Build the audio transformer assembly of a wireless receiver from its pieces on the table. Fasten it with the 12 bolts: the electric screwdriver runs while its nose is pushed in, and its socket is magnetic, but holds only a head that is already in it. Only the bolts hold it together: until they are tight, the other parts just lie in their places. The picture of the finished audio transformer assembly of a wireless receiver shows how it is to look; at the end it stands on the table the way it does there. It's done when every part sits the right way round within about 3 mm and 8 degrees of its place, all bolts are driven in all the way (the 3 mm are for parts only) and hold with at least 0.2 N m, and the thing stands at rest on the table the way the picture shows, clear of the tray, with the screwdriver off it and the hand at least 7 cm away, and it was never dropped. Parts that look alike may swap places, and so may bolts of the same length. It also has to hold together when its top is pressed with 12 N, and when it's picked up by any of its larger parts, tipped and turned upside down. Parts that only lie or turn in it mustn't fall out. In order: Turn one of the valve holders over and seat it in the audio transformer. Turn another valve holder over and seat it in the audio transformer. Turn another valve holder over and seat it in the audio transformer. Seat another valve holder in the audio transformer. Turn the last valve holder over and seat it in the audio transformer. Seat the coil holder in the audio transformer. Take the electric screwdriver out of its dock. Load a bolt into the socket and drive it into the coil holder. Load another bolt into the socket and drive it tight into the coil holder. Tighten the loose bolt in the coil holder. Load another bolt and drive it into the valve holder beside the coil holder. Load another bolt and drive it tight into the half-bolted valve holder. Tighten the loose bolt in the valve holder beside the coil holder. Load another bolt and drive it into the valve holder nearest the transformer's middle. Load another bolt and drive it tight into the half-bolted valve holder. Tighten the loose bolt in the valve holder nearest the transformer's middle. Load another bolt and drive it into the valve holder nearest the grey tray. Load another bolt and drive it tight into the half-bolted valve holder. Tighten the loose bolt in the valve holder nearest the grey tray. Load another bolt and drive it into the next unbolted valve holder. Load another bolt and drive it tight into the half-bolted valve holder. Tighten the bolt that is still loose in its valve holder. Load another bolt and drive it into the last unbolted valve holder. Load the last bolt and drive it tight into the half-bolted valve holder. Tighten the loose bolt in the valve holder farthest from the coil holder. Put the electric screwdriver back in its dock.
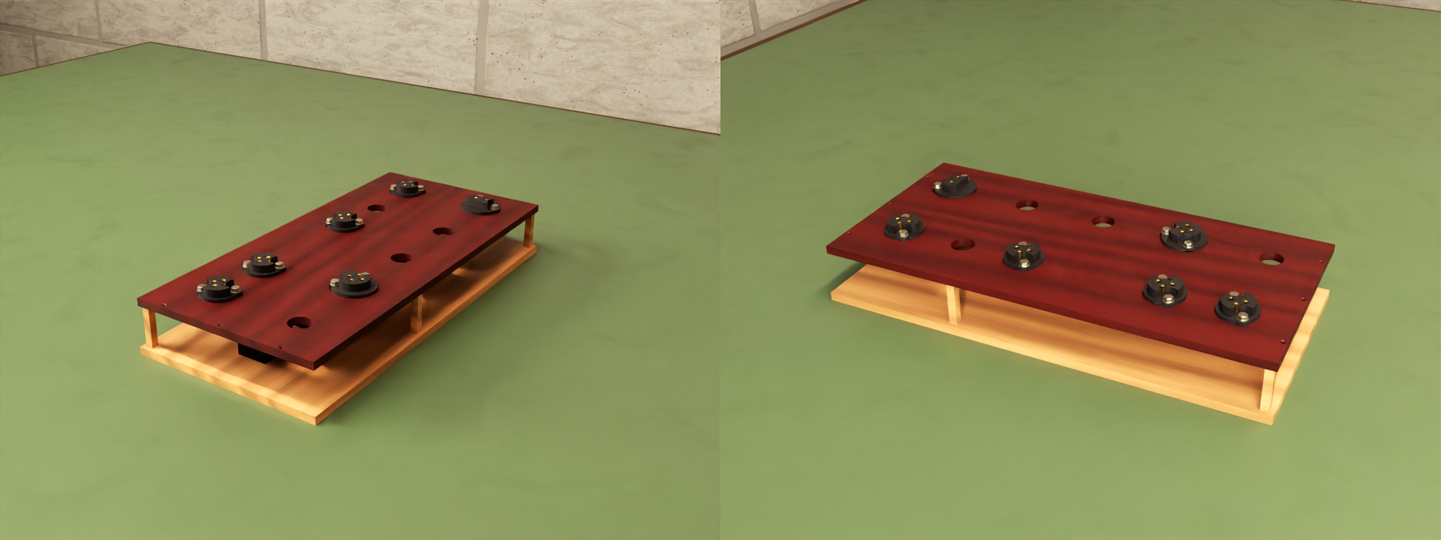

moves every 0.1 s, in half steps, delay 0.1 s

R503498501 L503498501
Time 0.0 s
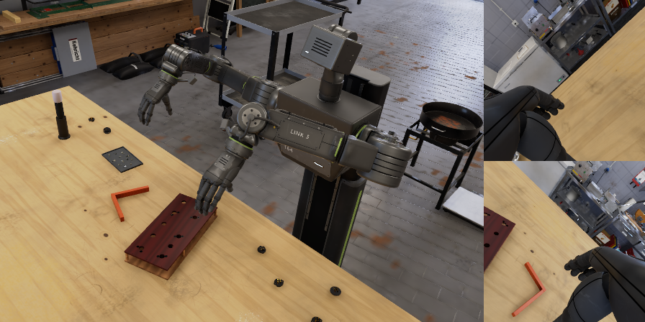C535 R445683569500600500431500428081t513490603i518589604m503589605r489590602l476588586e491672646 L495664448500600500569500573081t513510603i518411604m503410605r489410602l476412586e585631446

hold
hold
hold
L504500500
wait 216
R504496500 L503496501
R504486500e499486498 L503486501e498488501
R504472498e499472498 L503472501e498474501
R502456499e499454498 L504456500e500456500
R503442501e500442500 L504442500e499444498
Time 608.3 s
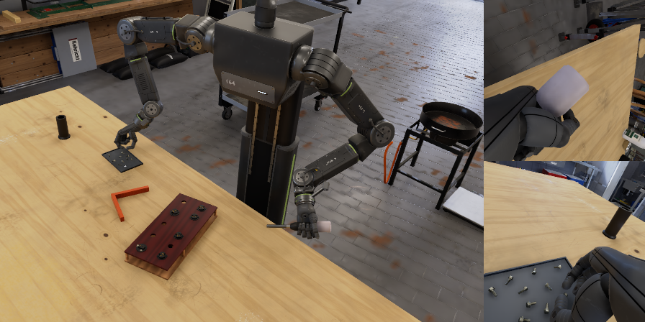C535 R404751618496593463401500513002t514529590i515551592m505536562r491534555l482533550e412643653 L568733493479488403463409520000t530447587i517470559m505471559r492475555l482476554e624681566

hold
Lm500492489r499490489
hold
hold
hold
hold
hold
hold
hold
Lr500490488
hold
hold
hold
Lr499491488
hold
hold
Lm499491490
Lr498491488
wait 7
Lm500492490
R500500500 Lr499490488
R495504496498504501500
R489510488498506501500
R482518482498510501500
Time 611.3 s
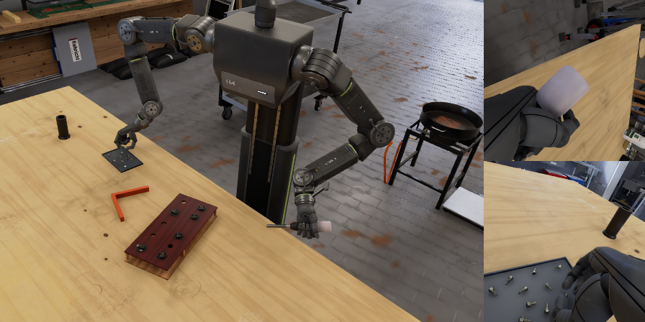C535 R404751618496593463401500513002t514529590i515551592m505536562r491534555l482533550e412643653 L568733493479488403463409520000t530447587i517470559m504471559r492475555l482476554e624681566

R479522477500512500500
R483522480500510500500
R488520486
R494518492501504502500
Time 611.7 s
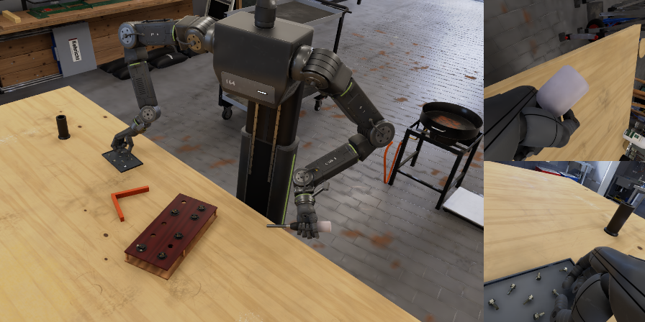C535 R401754615493593463402500518002t514529590i515551592m505536562r491534555l482533550e413647653 L568733493479488403463409520000t530447587i517470559m504471559r492475555l482476554e624681566

R498516496t500502500i500498500
R500514500t500504500i500495500
R501512502t500504500 Lr500490488
R501508502t500504500i500495500
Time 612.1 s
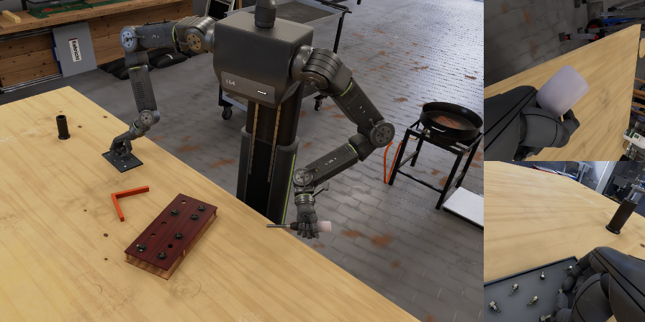C535 R399757613492593463402500520000t514530590i515549592m505536562r491534555l482533550e414650653 L568733493479488403463409520000t530447587i517470559m504471559r492475555l482476554e624681566

Ri501495500 Lm500492490
Rt500502501
Rt500498500i500500501 L500498500
Rt500500499i500499499m500500499r500500499l500500499 Lr499490488l499492484
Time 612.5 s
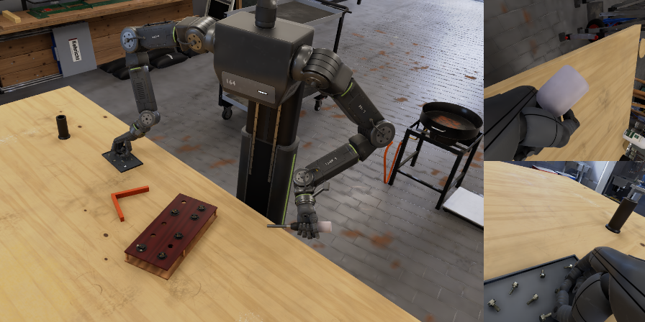C535 R399758613492593463402499521000t515533590i516544592m505536562r491534555l482533550e414651653 L568734493479488403463409520000t530447587i517470559m505471559r493475555l482476554e624681566

Rm500500498r500500498l500500498
hold
Rm500500498r500500498 Lr498490489
R502504499l501500499
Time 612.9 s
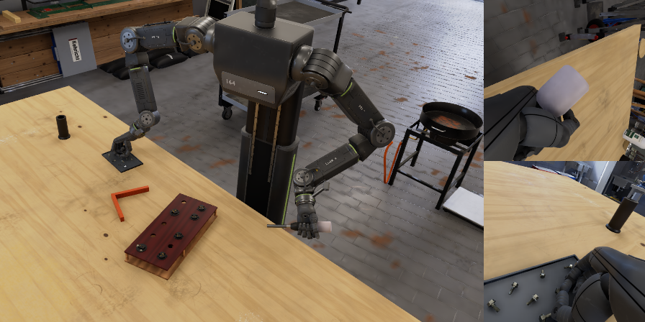C535 R399758613492593463402499520000t515532589i516544591m505536561r491534554l482533549e414651653 L568733493479488403463409520000t530447587i517470559m505471559r493475555l482476554e624681566

R502502499r500501499
R502498499m500500499
R503494501 Ll500491483
R503484501
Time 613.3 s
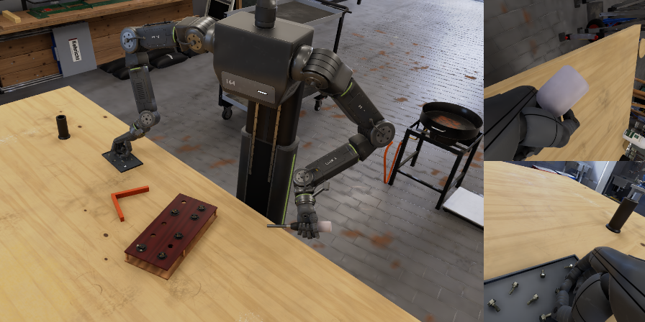C535 R399758613492593463402499520000t515533589i516544591m505536559r491534553l482533548e414651653 L568733493479488403463409520000t530447587i517470559m505471559r492474556l482476554e624681566

R503474501
R500470500
R500472500 Lr499491488
R498480501 Ll500491484
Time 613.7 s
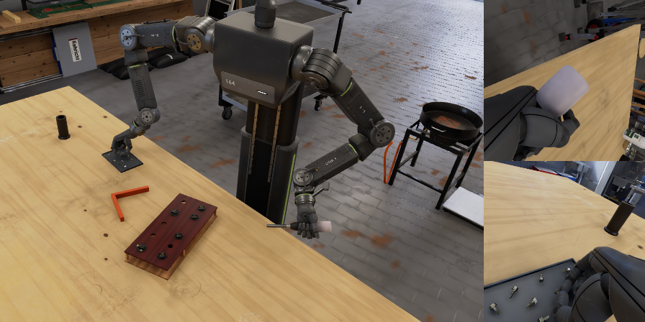C535 R400754613492593463402499521000t515532590i516544591m505537559r491534553l483533548e413648653 L568733493479488403463409520000t530447587i517470559m505471559r492475556l482476554e624681566

hold
R500496500
hold
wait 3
Lm500492489
